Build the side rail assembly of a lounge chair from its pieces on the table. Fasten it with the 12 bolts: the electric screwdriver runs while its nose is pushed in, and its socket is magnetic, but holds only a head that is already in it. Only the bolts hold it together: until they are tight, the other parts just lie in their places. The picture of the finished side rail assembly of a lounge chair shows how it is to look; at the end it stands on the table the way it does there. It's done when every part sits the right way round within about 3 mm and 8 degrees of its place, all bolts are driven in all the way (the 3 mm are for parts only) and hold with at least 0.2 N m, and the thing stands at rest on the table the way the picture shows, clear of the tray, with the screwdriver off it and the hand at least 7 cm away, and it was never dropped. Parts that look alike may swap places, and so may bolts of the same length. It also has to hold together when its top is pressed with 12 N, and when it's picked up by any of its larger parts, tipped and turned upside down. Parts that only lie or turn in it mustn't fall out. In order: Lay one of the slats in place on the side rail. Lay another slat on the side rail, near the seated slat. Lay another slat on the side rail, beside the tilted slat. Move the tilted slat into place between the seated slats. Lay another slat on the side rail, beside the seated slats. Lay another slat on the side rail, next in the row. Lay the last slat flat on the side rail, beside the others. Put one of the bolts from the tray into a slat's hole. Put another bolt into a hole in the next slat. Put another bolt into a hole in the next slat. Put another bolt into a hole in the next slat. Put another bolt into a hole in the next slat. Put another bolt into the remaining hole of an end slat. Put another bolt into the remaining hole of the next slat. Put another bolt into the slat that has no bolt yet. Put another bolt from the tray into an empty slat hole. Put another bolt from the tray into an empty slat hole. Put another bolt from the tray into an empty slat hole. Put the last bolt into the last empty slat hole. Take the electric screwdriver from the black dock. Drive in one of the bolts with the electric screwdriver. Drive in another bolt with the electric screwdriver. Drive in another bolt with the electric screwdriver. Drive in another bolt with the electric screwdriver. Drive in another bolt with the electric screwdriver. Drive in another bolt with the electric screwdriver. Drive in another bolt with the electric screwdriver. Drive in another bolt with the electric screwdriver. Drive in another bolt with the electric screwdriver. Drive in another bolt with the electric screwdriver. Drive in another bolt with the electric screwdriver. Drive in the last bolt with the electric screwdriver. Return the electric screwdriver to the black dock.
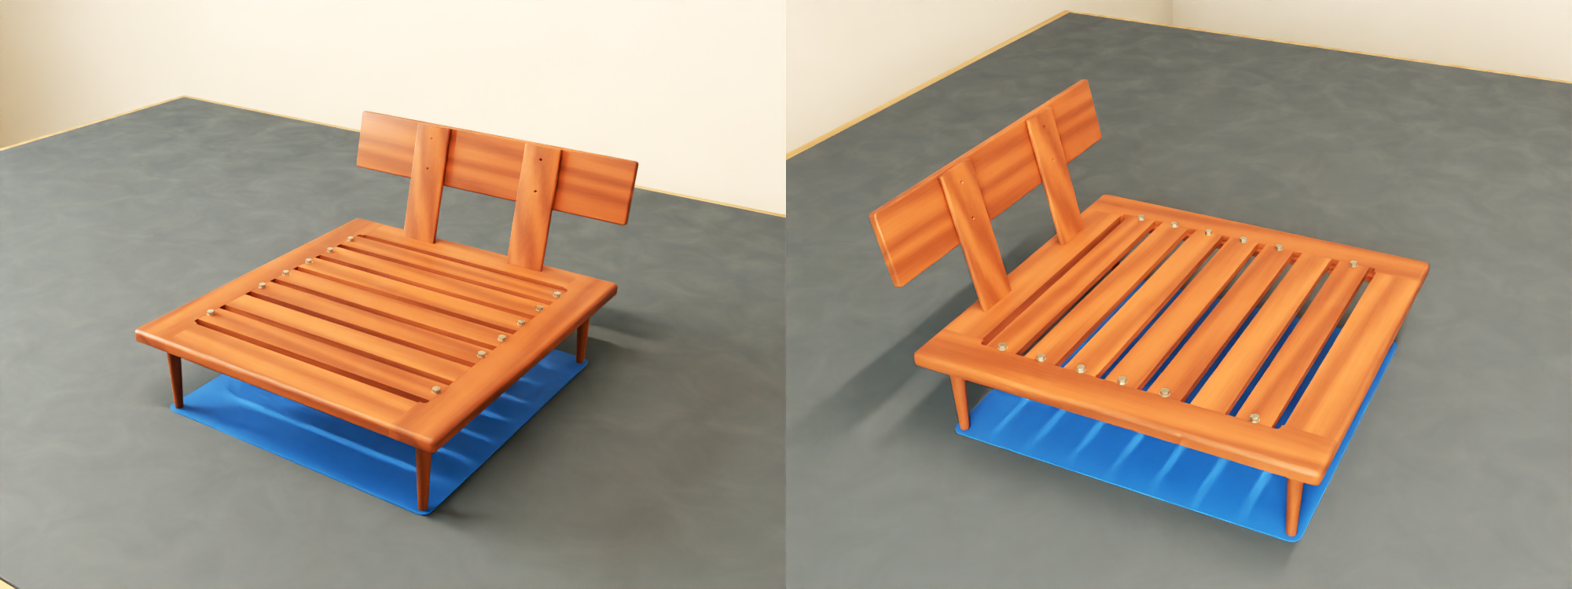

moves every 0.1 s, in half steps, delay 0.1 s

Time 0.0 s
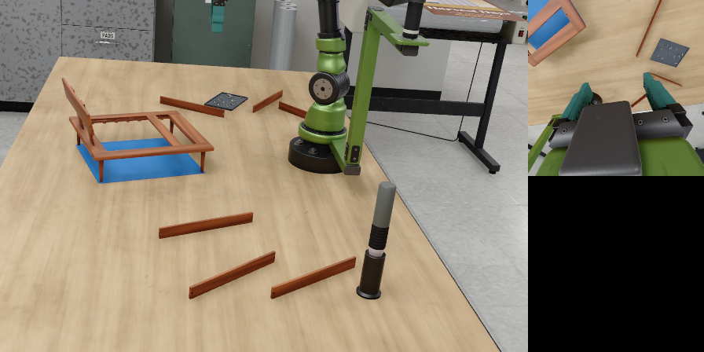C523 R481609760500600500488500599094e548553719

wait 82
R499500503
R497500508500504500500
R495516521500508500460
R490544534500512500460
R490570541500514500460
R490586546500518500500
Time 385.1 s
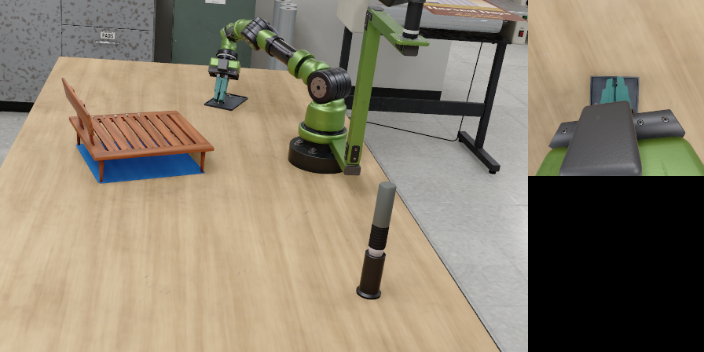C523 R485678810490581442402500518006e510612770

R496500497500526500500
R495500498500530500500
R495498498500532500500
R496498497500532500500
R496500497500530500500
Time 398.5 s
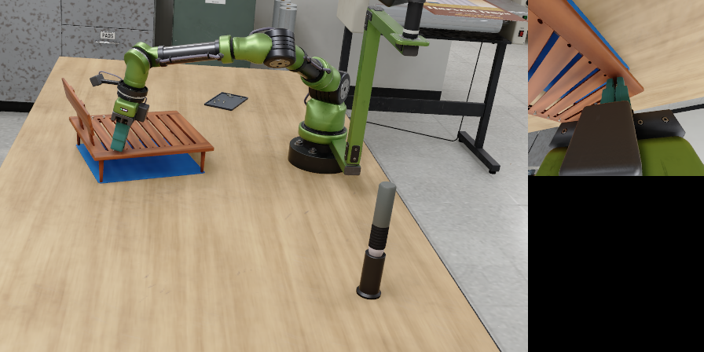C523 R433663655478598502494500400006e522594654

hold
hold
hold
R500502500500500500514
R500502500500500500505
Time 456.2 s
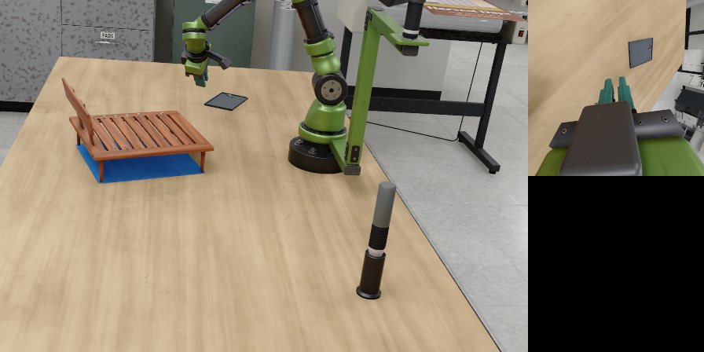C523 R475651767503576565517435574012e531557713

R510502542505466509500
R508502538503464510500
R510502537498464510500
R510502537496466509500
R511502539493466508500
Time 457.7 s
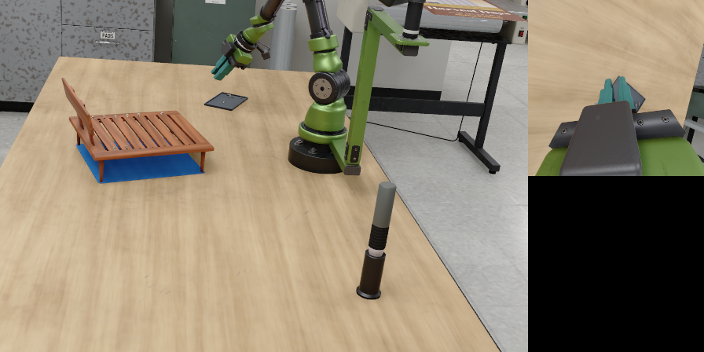C523 R483655797445582515452454575012e535558733

R508508525483468493500
R506508524485468492500
R506508524485468492500
R508508525486468489500
R510510524486468489500
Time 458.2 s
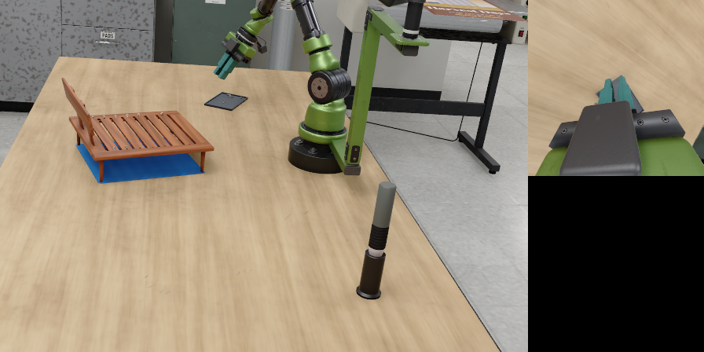C523 R485657804452587486428469562012e528568748

R508512525486468489500
R506514526486468487500e471558553
R508516525488468486500e468566548
R508518525488468486500e474568547
R511520526488470486500e482572548
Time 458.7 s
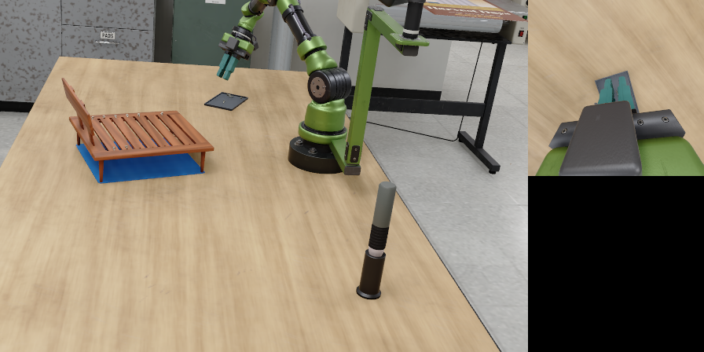C523 R487660811471588463409486539012e521584763

R509522522489470488500
R506522517492474488500e490568537
R505518513495480491500
R504512507496486493500e492540515
R503508505498492496500
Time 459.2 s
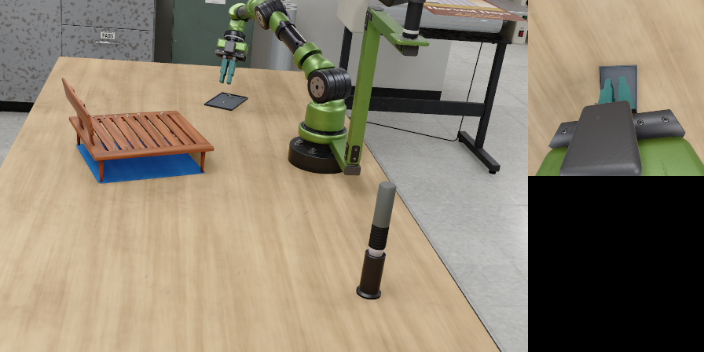C523 R490665816491587451402499517012e519601772

hold
R501500502
hold
hold
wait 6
R500512500
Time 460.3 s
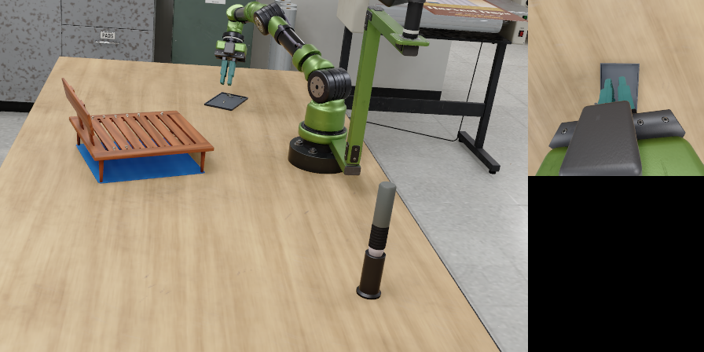C523 R490666816493587451401500515012e518602772

R498526501e487522500
R498540501
R499550498500498500500
R500546500
R501536502
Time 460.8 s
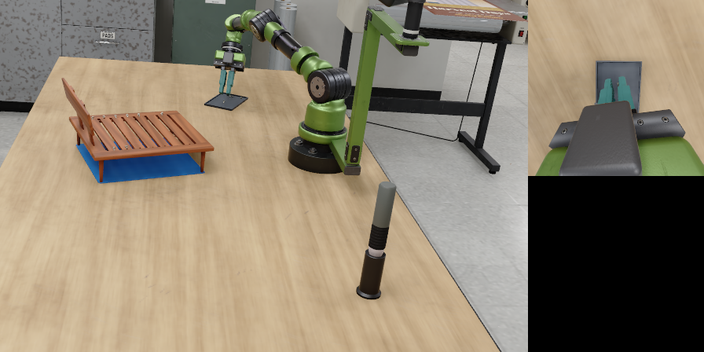C523 R489676816493587450401500514012e515608773

R501524502
R500518500
R498510501
hold
hold
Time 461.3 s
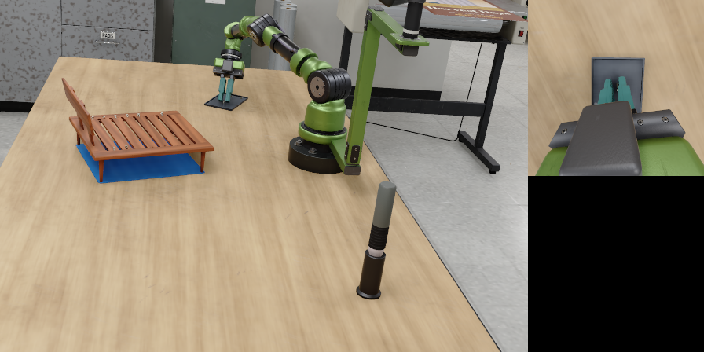C523 R489681817493587451401500514012e515611773

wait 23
R500500500500500500488
hold
hold
hold
hold
hold
R499498498
R499492498500504500500
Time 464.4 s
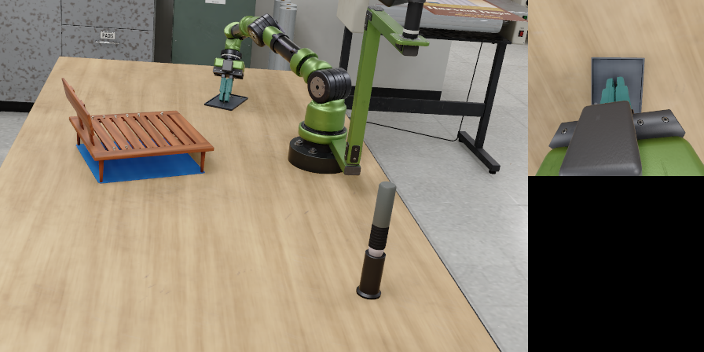C523 R489681816493587451401500514006e515610773

R500486496500508500500
R499490494500514500500
R497496495500520500500
R496500493500526500500
R495500489500530500500
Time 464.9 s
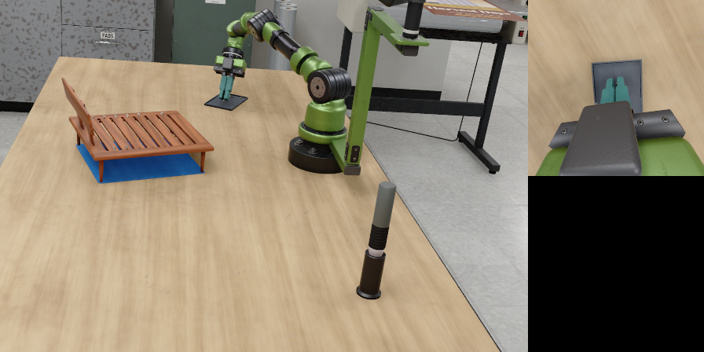C523 R489678815487587452404500527006e514605770

R493500490500532500500
R493500490500532500500
R495500489500528500500
R495500489500524500500
R498502492500520500500
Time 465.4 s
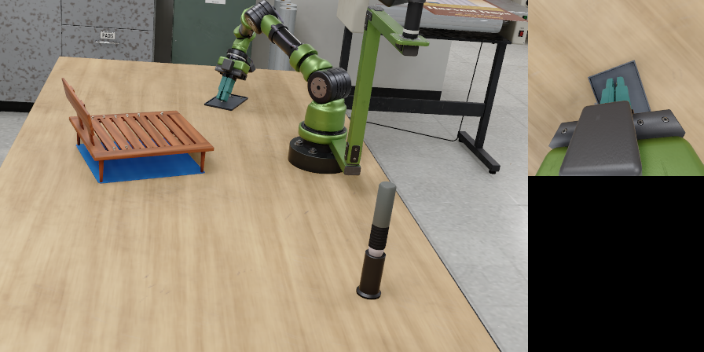C523 R487679812474587458415500553006e512598765

R497504495500514500500
R499508498500510500500
R500512500
R500508500500502500500
hold
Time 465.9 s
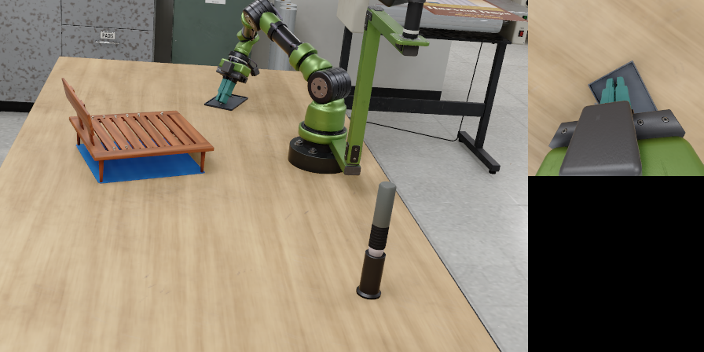C523 R487680811470587461421500561006e511598764

R500500500
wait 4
R500500500500500500515
R500500500500500500506
hold
hold
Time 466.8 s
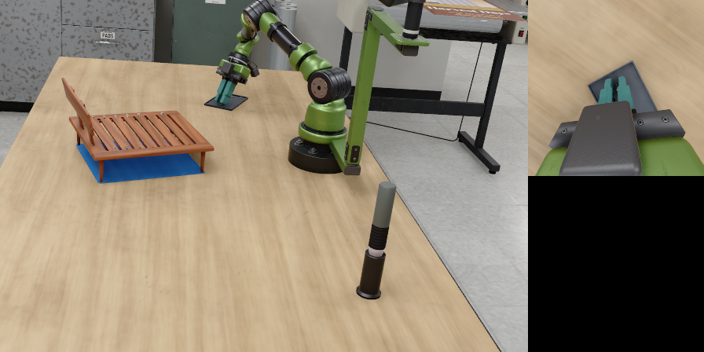C523 R487681811469587461421500561012e511598764

R500500500498500501500
R500496500493500504500
R500496500488500508500
R500498500482500514500
R501498502478500518500
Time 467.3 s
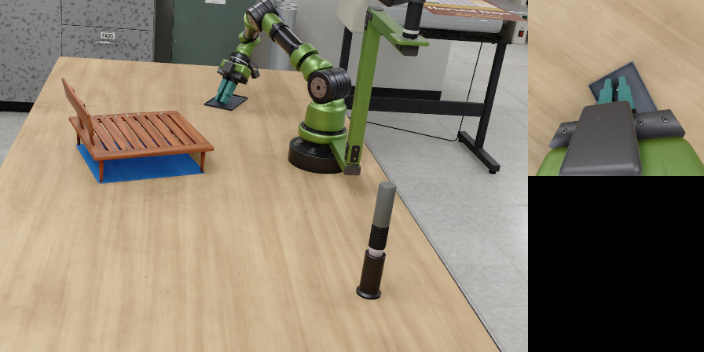C523 R487680811464581454421501561012e515600768

R501498502476500519500e532536540
R501498502476500519500e524540535
R503498501480500517500
R503500501484500513500e517528520
R500500500490500507500
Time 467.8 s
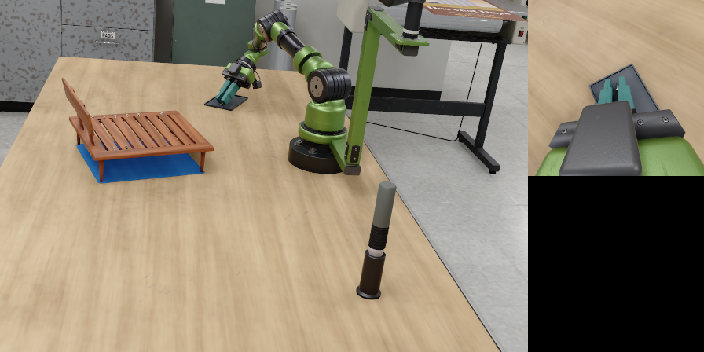C523 R487680812453564439421500561012e522609777

R499500498496500505500e499514503
hold
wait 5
R500500500500500500488
hold
hold
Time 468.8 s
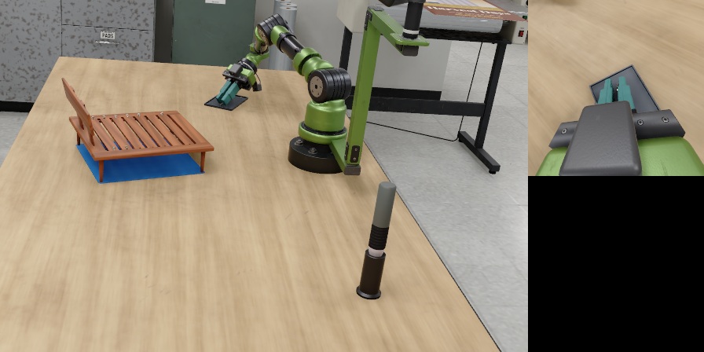C523 R487680811452562438421500561012e522610778

hold
hold
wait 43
R500492500
R499478498
R495462487503498496500e483468480
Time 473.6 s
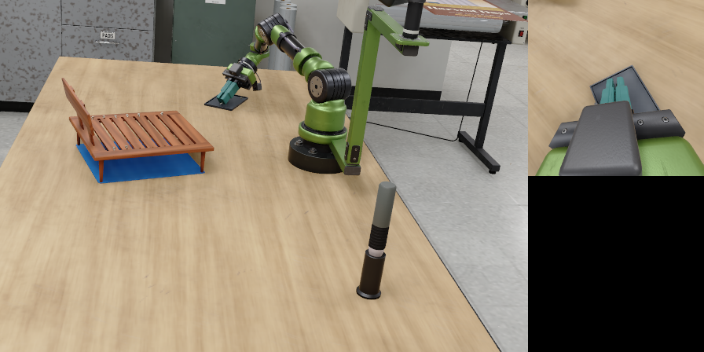C523 R487677811452562438421500561006e522609777

R492448466508494494500
R486446442512492492500
R481454422511490490500
R476460413512490489500
R476464413515490490500
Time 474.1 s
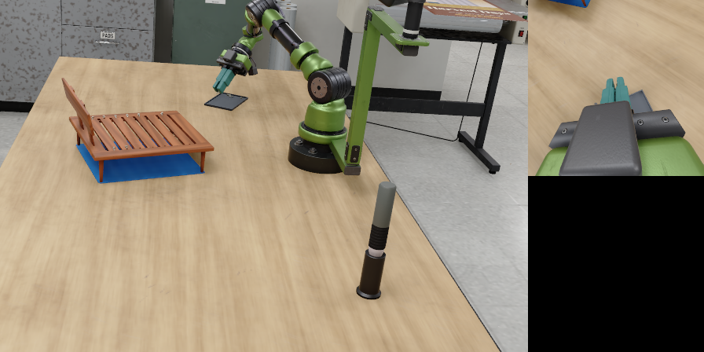C523 R483665795461571442417500556006e510591758

R475468412515488490500
R476470409515488490500e471454394
R476474409515490490500
R476482409517490489500
R475486407517488489500
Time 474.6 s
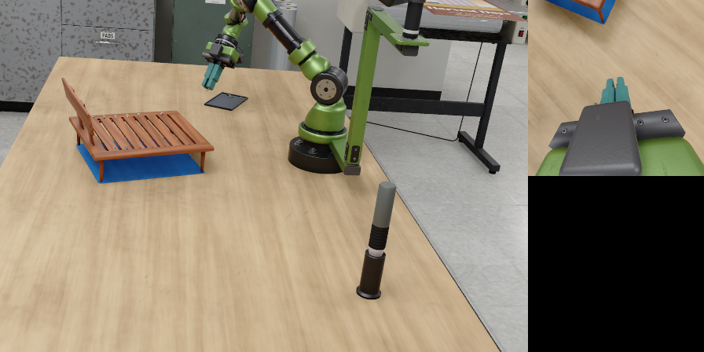C523 R476657771473583451412500548006e504578729

R477486402517488489500
R479486401518488491500e516476391
R479488401516488492500
R478490404516488492500
R475486407519488493500
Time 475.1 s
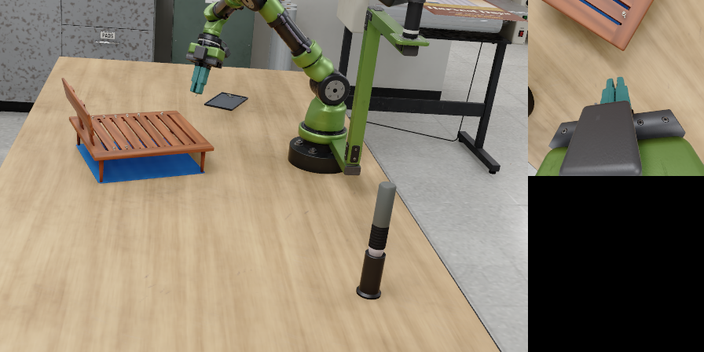C523 R470654744485592464407500538006e509571700

R475486407519490493500e536496412
R474490405519490493500
R473494404519488493500
R471494403519488493500
R471494403518488495500
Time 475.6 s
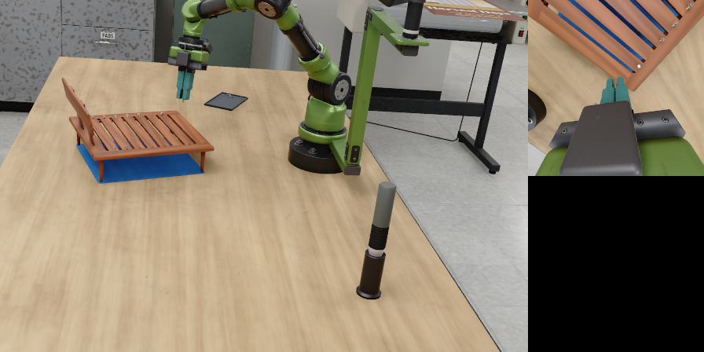C523 R463651718495598481404501528006e519572678

R473496404518490495500
R475498403518490495500e525526443
R476500404518488495500
R476500404518488495500
R475500403519490497500
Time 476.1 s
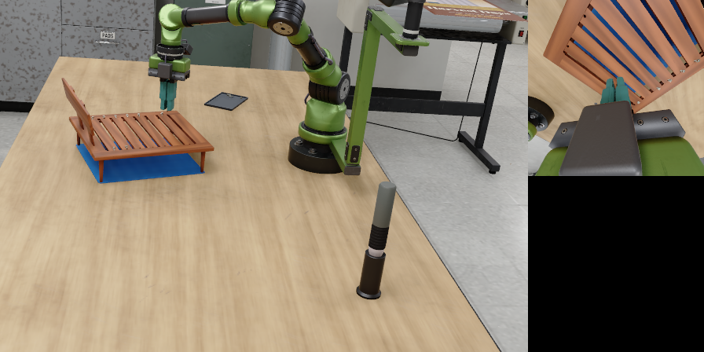C523 R456650692500600498402501518006e526579664

R472504402519490497500
R472506405517490498500
R472510409515490499500
R472512411515490499500
R475520421514492497500
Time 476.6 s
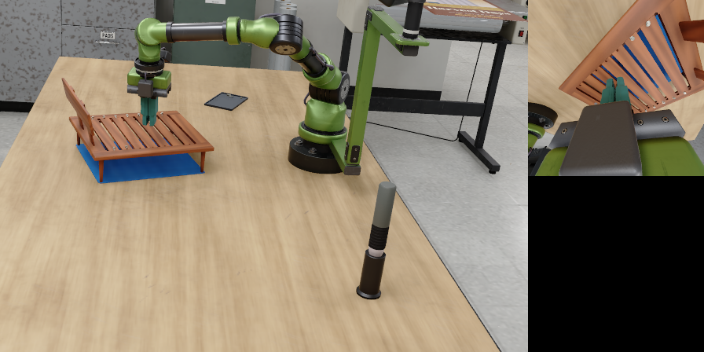C523 R448652667502599516400500509006e524589656

R481530440513494498500
R488534463507496501500
R496530484503498501500
R501520497
hold
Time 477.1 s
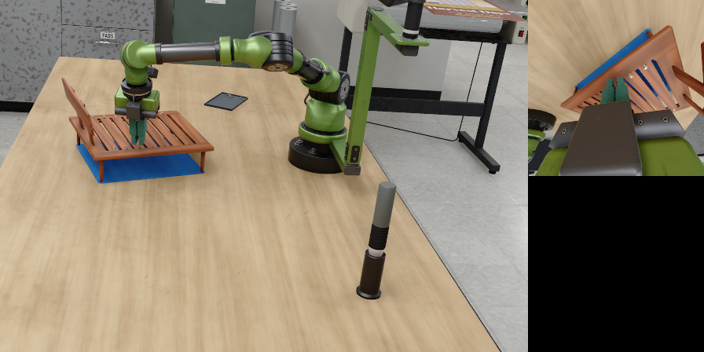C523 R445660658502597522400501506006e521596653

hold
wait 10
R499502503
R499506507
R498508510
R500506509
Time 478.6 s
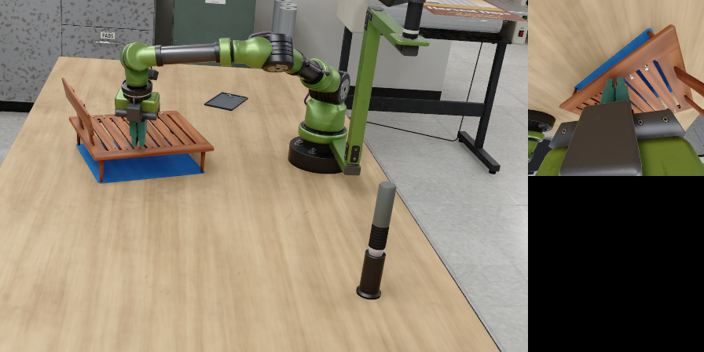C523 R445661659502598522400501506006e521596653

R501504506
R501504502
R500504500
R502504499
R502504499
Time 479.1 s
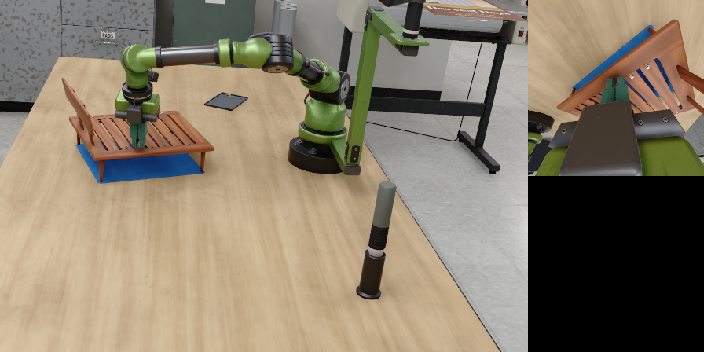C523 R445662660502598522400500506006e521597653

R500504500
R500504500
R499504498
R499504498
hold
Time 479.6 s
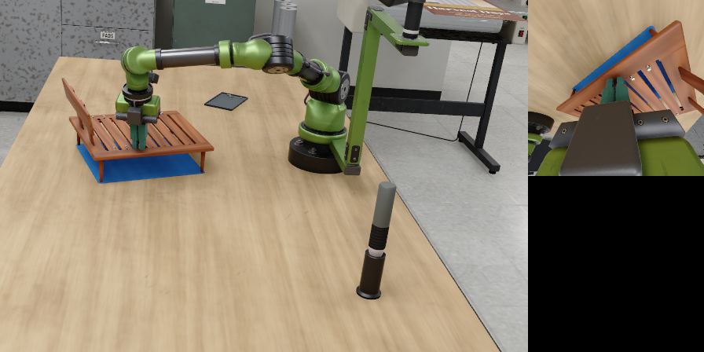C523 R445663660502597522400501506006e521597653

hold
hold
hold
hold
hold
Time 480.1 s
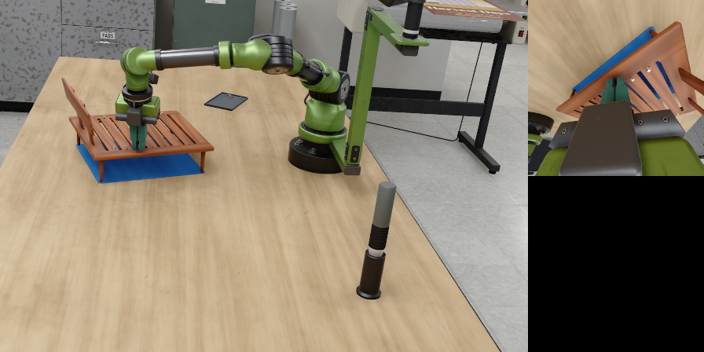C523 R445663660502598522400501506006e521597653

hold
R503500501
R503502501502500499514
R501502502502500499505
hold
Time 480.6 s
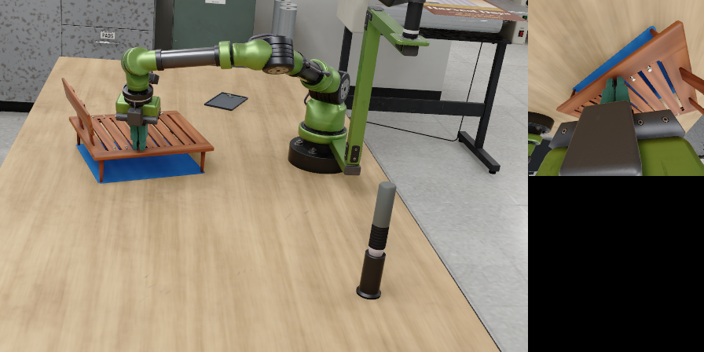C523 R446663660502597523400501506006e521598653

R500500500
hold
hold
hold
hold
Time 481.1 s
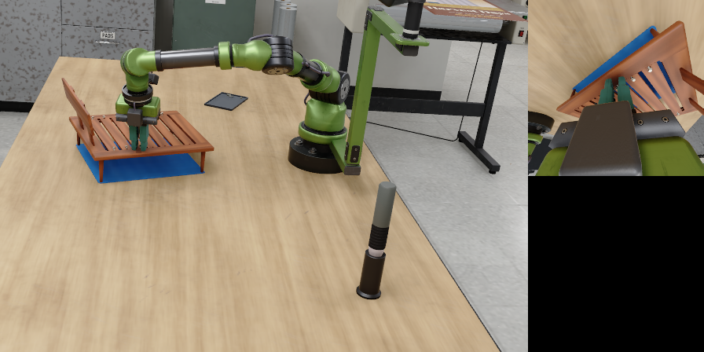C523 R446663660502597523400501506011e521598653

hold
hold
hold
hold
hold
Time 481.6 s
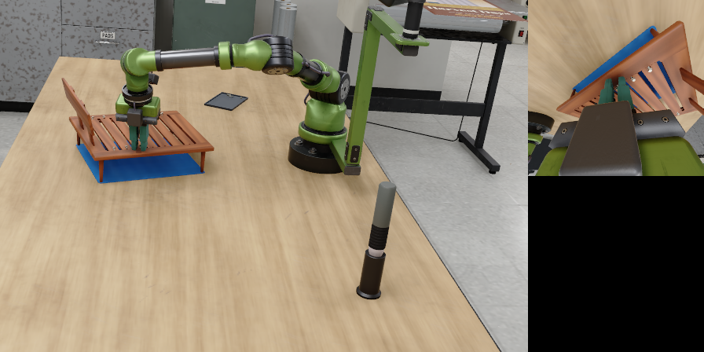C523 R446663660502597523400501506011e521598653

hold
hold
hold
hold
hold
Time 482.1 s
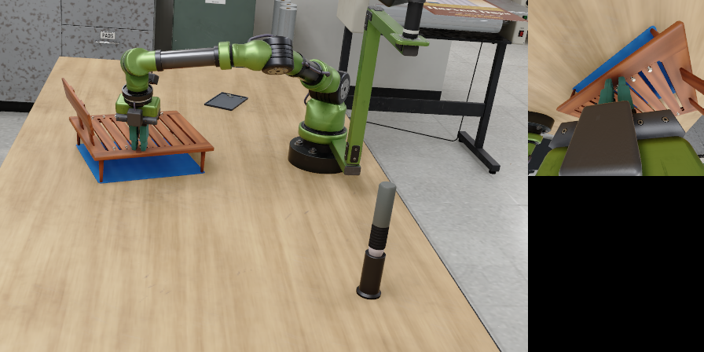C523 R446663660502597523400501506011e521598653

hold
hold
hold
hold
hold
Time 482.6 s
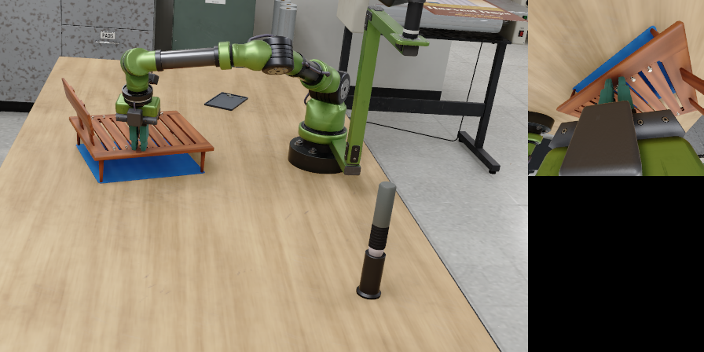C523 R446663660502597523400501506011e521598653

hold
hold
hold
hold
hold
